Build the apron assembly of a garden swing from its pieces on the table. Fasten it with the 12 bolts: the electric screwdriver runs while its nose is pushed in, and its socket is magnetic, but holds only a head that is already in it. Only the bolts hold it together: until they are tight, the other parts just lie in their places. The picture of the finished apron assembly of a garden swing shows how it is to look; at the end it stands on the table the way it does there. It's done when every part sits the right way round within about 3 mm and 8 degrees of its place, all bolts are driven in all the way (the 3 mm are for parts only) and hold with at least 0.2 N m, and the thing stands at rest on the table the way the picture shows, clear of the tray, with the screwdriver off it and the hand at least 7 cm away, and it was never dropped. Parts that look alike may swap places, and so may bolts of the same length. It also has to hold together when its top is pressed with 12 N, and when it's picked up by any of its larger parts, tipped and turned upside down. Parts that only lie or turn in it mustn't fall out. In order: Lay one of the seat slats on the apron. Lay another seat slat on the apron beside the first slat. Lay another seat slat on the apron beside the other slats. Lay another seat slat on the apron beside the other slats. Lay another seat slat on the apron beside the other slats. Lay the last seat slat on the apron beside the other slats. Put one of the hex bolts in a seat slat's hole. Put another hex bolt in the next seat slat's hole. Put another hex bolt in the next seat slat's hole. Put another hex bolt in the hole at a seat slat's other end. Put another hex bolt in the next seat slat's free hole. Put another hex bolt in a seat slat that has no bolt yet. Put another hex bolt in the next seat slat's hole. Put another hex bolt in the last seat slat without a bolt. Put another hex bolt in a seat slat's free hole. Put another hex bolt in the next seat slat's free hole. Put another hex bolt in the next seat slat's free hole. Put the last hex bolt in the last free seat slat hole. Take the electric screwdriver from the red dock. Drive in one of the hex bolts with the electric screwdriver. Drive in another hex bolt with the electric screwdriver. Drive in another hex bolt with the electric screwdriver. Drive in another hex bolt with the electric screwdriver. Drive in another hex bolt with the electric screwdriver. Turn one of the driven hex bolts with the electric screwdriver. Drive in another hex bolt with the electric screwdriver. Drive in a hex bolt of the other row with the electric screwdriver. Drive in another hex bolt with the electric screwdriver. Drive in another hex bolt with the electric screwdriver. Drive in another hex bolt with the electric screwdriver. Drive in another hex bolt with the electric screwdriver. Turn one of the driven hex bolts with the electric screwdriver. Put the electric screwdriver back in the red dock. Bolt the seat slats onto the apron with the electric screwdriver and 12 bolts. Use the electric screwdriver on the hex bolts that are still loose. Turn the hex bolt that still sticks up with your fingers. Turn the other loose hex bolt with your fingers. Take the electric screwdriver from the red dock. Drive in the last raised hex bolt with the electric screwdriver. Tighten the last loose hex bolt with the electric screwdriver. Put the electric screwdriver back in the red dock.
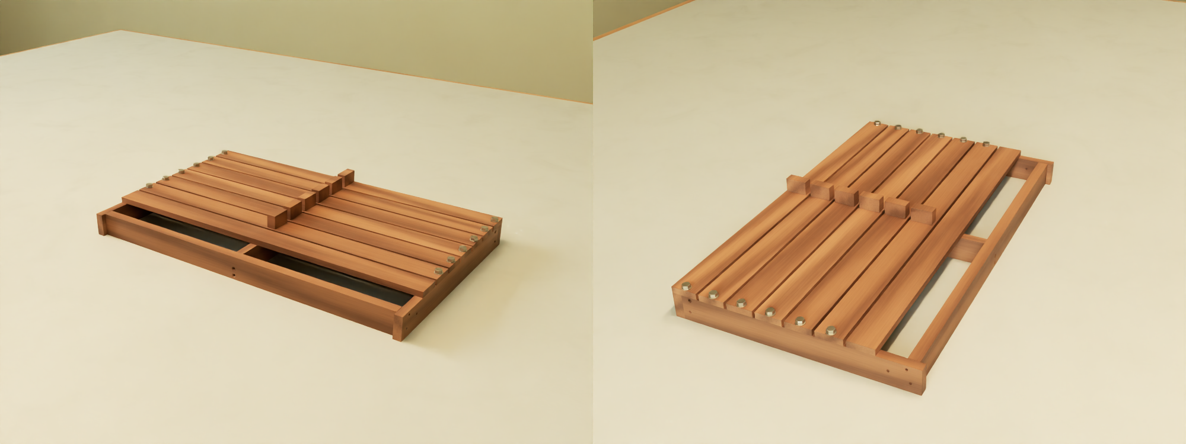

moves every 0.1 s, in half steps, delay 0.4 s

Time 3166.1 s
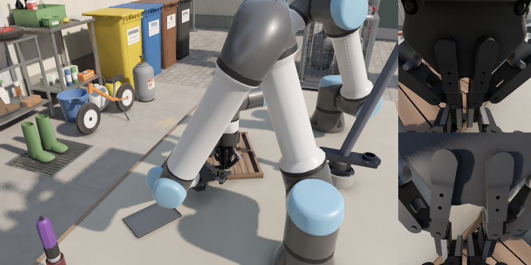C528 R520663488498600500427499568005 L519662487567534566571500429030

hold
hold
hold
hold
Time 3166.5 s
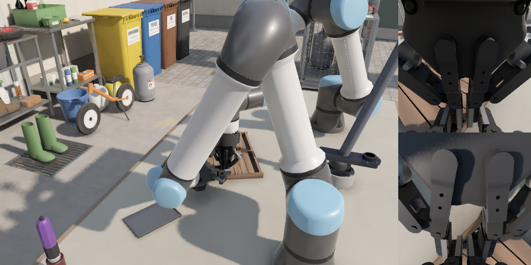C528 R520663488498600500427499568005 L519662487567534566570500429030

hold
hold
hold
hold
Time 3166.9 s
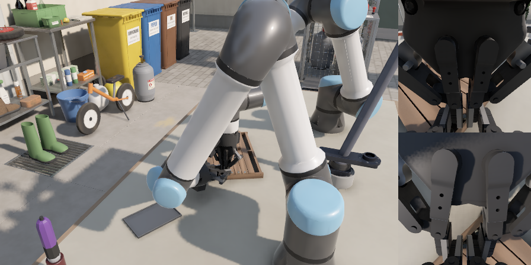C528 R520663488498600500427499568005 L519662487567534566570500429030

hold
hold
hold
hold
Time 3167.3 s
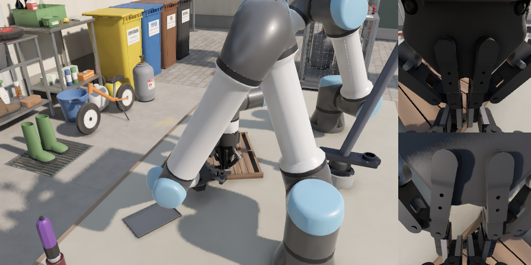C528 R520663488498600500427499568005 L519662487567534566570500429030

hold
hold
hold
hold
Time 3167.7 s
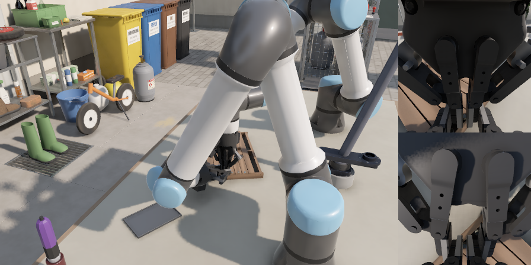C528 R520663488498600500427499568005 L519662487567534566570500429030

hold
hold
hold
hold
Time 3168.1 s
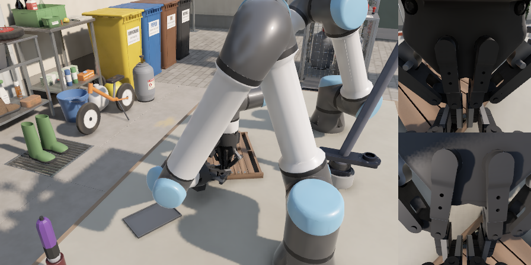C528 R520663488498600500427499568005 L519662487567534566570500429030

hold
hold
hold
hold
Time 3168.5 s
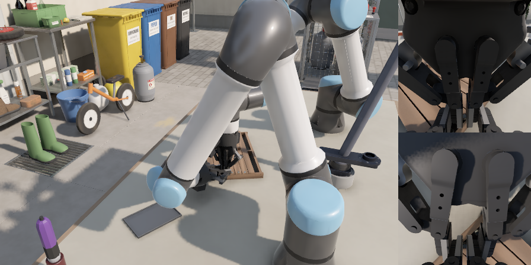C528 R520663488498600500427499568005 L519662487567534566570500429030

hold
hold
hold
hold
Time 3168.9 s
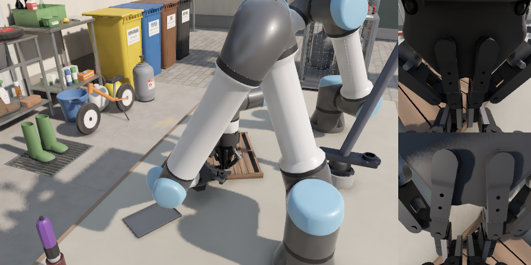C528 R520663488498600500427499568005 L519662487567534566570500429030

hold
hold
hold
hold
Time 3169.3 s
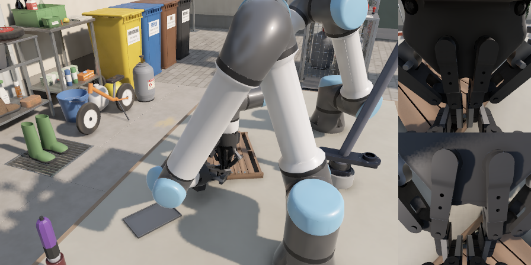C528 R520663488498600500427499568005 L519662487567534566570500429030

hold
hold
hold
hold
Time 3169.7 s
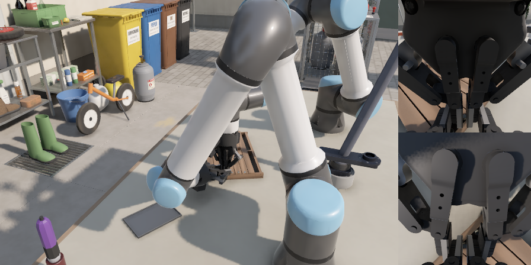C528 R520663488498600500427499568005 L519662487567534566570500429030

hold
hold
hold
R506544503
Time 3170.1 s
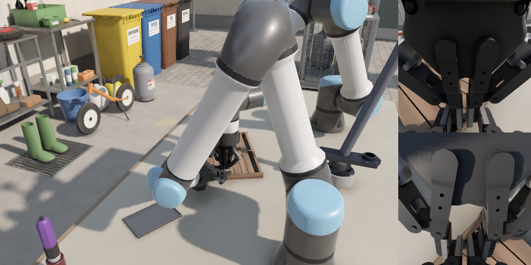C528 R520663488498600500426499568005 L519662487567534566570500429030

hold
hold
hold
hold
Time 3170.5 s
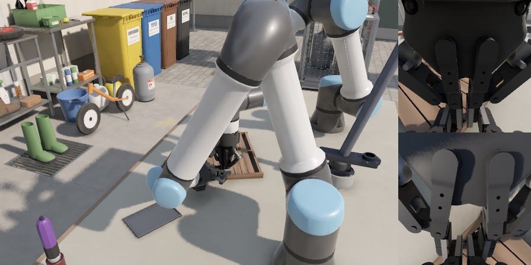C528 R520663488498600500426499568005 L519662487567534566570500429030

hold
hold
hold
hold
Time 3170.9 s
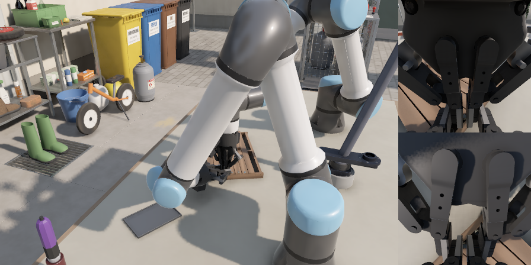C528 R520663488498600500426499568005 L519662487567534566570500429030

hold
hold
hold
hold
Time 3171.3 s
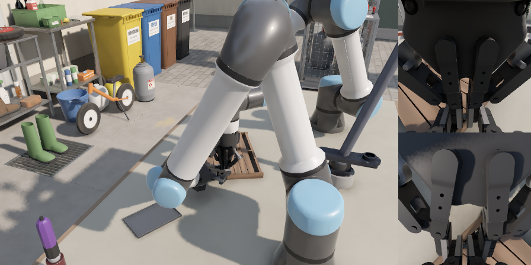C528 R520663488498600500426499568005 L519662487567534566570500429031

hold
hold
hold
hold
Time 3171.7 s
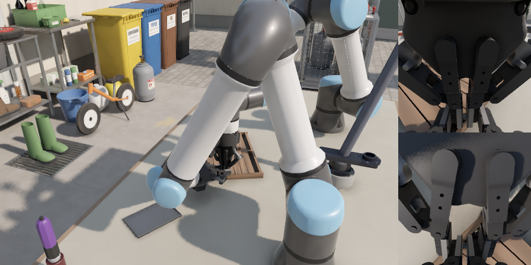C528 R520663488498600500426499568005 L519662487567534566570500429031

hold
hold
hold
hold
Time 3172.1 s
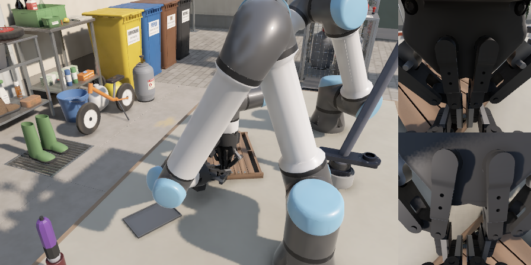C528 R520663488498600500426499568005 L519662487567534566570500429030

hold
hold
hold
hold
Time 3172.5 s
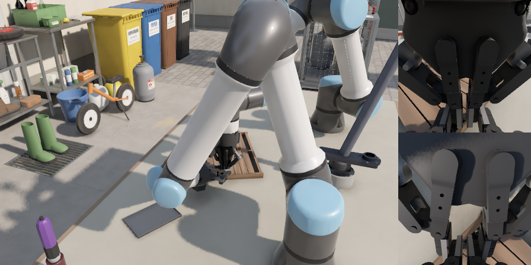C528 R520663488498600500426499568005 L519662487567534566570500429031

L498500501500494500500
L498500501500490500500
L500500500502486499500
L500500500502484499500
